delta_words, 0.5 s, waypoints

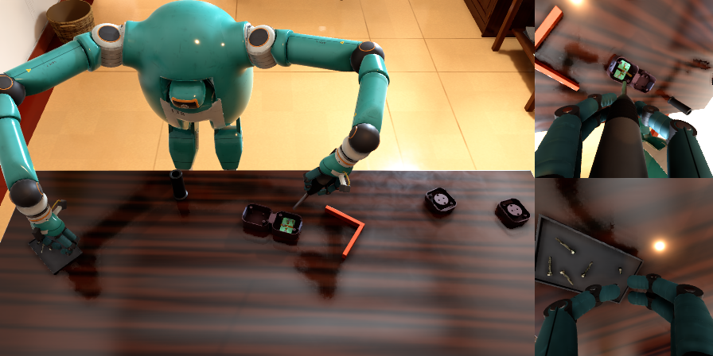R -577 1134 663, 9 99 -11, 96 -12 -25, 8, tips 0 -13 129, 12 12 131, -12 12 131. L 140 981 775, -42 91 7, -90 -40 -18, 24, tips 0 22 145, 12 -17 145, -12 -21 146. Base. Camera 1935, 1 77 64, 100 -1 0

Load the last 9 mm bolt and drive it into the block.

R left 2 down 8 near 2 tipaway 1 cw 9 tipleft 1 open 1t500500500i500500500m500500500 L up 1 close 15t500483494i500515494m500514495 B500500500
